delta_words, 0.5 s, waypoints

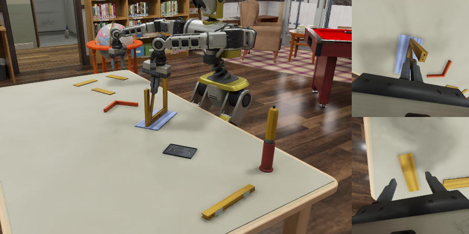R -377 530 2111, 0 100 0, -54 0 -84, 76. L -92 443 1348, -14 99 7, -91 -16 39, 5. Base. Camera 613, 0 39 92, 100 0 0

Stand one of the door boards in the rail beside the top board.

R right 0 L right 0 tipaway 0 open 31 B500500500
